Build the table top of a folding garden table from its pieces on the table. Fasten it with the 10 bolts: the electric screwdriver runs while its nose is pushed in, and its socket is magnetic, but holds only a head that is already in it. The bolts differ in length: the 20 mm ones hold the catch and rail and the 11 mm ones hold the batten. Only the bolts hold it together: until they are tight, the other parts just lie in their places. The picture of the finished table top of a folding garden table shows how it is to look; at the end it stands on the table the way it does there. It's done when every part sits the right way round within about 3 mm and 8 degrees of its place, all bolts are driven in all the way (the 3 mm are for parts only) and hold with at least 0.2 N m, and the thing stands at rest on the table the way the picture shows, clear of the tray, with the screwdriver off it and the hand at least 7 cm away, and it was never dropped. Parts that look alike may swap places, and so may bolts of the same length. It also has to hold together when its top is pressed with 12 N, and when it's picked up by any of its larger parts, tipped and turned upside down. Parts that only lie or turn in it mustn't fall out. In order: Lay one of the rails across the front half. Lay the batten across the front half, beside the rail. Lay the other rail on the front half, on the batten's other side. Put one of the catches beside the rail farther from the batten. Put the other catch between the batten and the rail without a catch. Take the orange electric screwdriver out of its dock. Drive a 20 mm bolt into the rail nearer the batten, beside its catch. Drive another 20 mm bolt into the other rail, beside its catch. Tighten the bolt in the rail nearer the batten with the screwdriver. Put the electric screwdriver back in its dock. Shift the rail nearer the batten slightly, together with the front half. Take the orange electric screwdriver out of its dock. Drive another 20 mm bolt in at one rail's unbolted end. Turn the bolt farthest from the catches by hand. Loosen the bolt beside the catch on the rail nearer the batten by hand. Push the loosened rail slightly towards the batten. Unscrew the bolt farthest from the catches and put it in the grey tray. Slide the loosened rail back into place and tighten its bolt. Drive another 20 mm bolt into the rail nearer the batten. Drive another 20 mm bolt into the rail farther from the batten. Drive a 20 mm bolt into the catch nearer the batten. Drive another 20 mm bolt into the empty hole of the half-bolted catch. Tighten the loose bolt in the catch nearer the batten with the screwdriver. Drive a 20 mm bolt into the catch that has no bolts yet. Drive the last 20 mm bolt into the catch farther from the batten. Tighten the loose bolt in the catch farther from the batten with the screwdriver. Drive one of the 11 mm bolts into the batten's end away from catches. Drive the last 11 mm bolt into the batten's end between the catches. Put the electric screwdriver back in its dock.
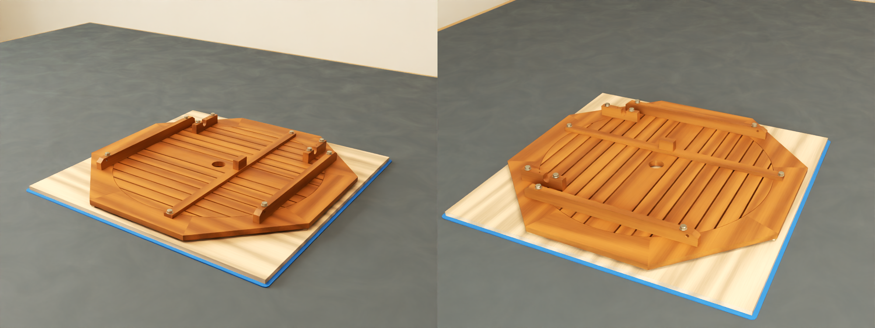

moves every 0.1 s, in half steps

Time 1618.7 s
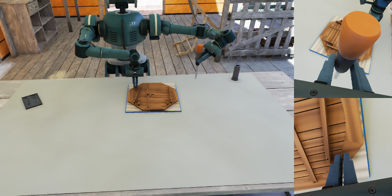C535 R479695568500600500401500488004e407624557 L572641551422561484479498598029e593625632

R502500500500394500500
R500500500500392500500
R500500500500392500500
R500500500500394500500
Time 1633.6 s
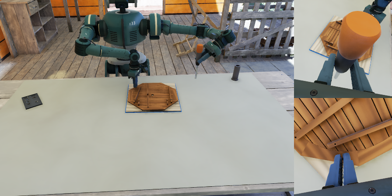C535 R479695568501600500466501406004e407621556 L572641551422561484479498598029e593625632

hold
hold
hold
hold
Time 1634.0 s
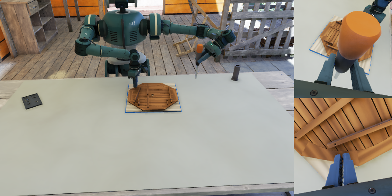C535 R479695568501600500466501406004e407621556 L572641551422561484479498598029e593625632

hold
R500500500500500500515
R500500500500500500507
hold
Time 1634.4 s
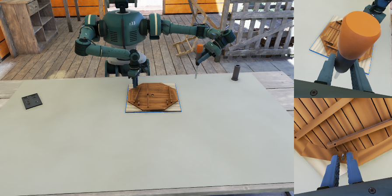C535 R479695568501600500466501406012e407621556 L572641551422561484479498598029e593625632

hold
R500500500500520500500
R500500500500562500500
R500500500500594500500
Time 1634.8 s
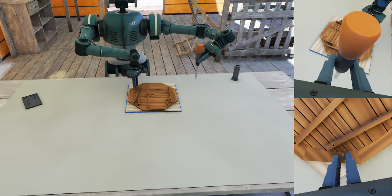C535 R479695568501600500447501415011e407621556 L572641551422561484479498598029e593625632

R500500500500604500500
R500500500500606500500
R500500502500608500500
R498500502500608500500
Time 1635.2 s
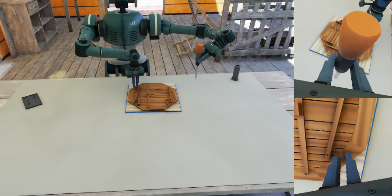C535 R479695568501600500402501479011e407623557 L572641551422561484479498598029e593625632

R498500500500606500500
R500500500500606500500
R502500500500608500500e502502500
R500500500500608500500
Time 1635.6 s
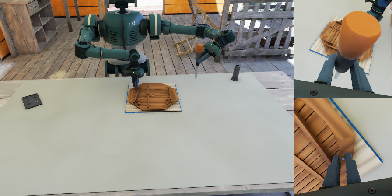C535 R478695569500600499417501556011e406625557 L572641551422561484479498598029e593625632

R500500500500606500500
R500500500500606500500
R500500500500606500500
R500500500500606500500
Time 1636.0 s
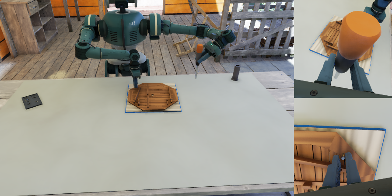C535 R479695569500600499482500598011e406627557 L572641551422561484479498598029e593625632

R500500500500608500500
R500500500500608500500
R498500500500606500500
R498498500500606500500
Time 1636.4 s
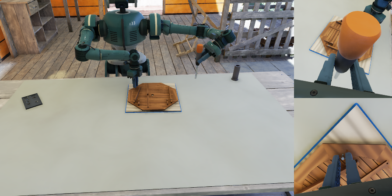C535 R479695569499600500559500581011e405630557 L572641551422561484479498598029e593625632

R500498502500606500500
R500500502500608500500
R500502500500608500500
R502500500500606500500
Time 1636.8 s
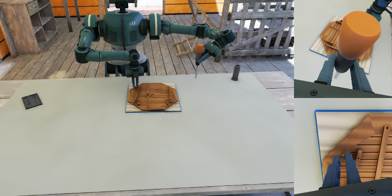C535 R480695569500600500599500513011e405633558 L572641551422561484479498598029e593625632

R500500500500606502500
R500500500500606502500
R500500500500608500500
R500500500500588500500
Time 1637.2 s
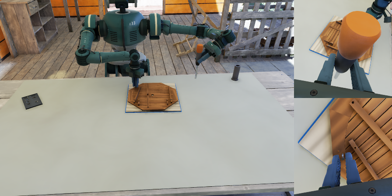C535 R480695569500600501578501438011e405637559 L572641551422561484479498598029e593625632

R500500500500544500500
R500500500500512500488
hold
hold
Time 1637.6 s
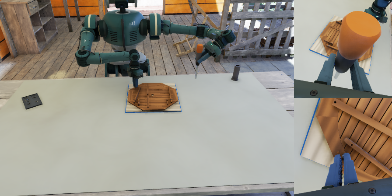C535 R480695569500600501564501423005e405638559 L572641551422561484479498598029e593625632

hold
R500500500500478500500
R500502500498436500500
R500502500498406500500
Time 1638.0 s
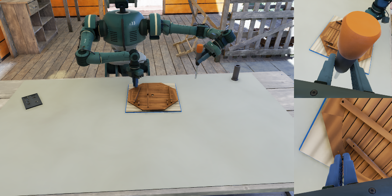C535 R480695569500600500579501439004e405637559 L572641551422561484479498598029e593625632

R500502498500396500500
R500502498500394500500
R500500498500392500500
R502500498500392500500
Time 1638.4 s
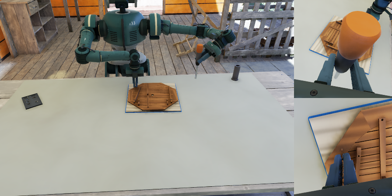C535 R480695569499600501599501514004e405633558 L572641551422561484479498598029e593625632

R502500498500394498500
R502500498498394498500
R502500498498394498500
R502500498500392498500
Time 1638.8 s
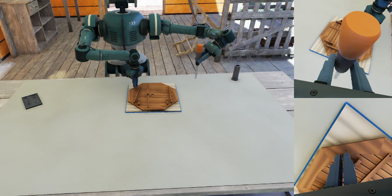C535 R479695570499600500559501581004e406630557 L571641551422561484479498598029e593625632

R502500498500392498500
R502500498500394498500
R502500498498394498500
R502502500498392498500
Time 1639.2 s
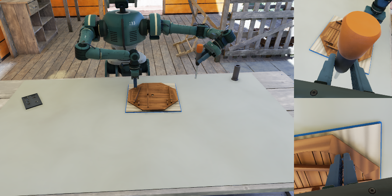C535 R478695569499600500482500598004e406627557 L572641551422561484479498598029e593625632

R502502500500392498500
R502502500500392500500
R502500500500394500500
R502500500500394500500
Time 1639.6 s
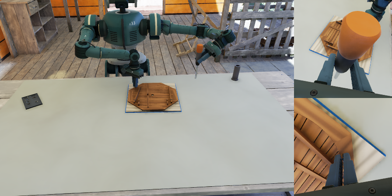C535 R478695569500600499417500555004e406625557 L572641551422561484479498598029e593625632

R502500500500392500500
R502500500500392498500
R502502500500394498500
R500502500500394500500
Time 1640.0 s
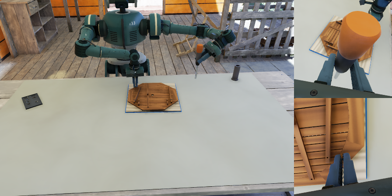C535 R479695568501600499402500478004e407623556 L572641551422561484479498598029e593625632

R500502500500394500500
R500502500500392500500
R500502500500392500500
R500500500500414500500
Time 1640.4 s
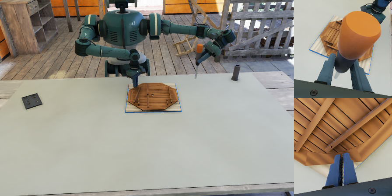C535 R479695568501600500449500414004e407621556 L572641551422561484479498598029e593625632

R500500500500456500500
hold
hold
hold
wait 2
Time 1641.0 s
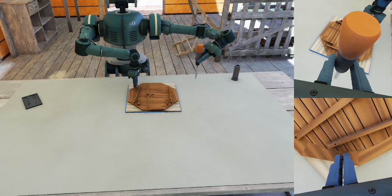C535 R479695568501600500466500406004e407621556 L572641551422561484479498598029e593625632

hold
R500502500500500500515
R500502500500500500507
hold
hold
